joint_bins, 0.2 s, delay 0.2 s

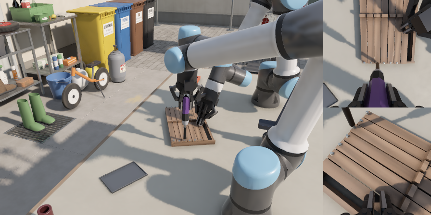R joints 35 12 142 178 80 -23, 323 -18 813, 22 38 -90, 87 -50 0, 9. L joints 26 -11 122 112 90 143, 351 129 962, 2 -1 -100, -89 -45 -1, 29. Camera 72 1046 1454, 34 -82 -47, -93 -38 -2

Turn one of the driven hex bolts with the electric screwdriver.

128 128 128 128 128 128 28 128 128 128 128 128 128 55
